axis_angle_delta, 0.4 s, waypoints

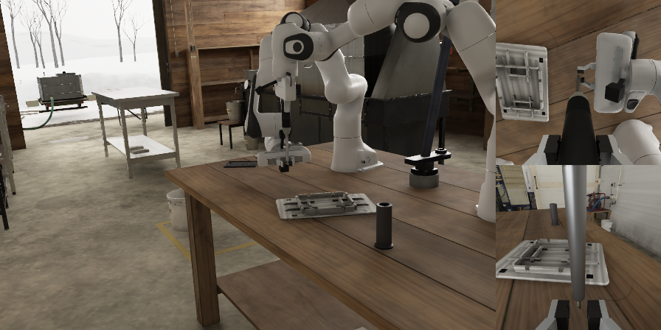R 421 -250 102, 33 94 -13, 94 -33 -1, 16. L 423 -240 308, 3 -1 -100, -34 -94 0, 32. Camera 1281 1202 523, -42 -87 -24, -89 45 -6

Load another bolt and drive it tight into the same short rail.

right position: -0.1 -0.1 0.0; rotation: -0.94 0.33 0.10 0.2; gripper: 1.4
left position: 0.0 0.0 0.4; rotation: 0.87 0.13 0.48 0.4; gripper: 0.0
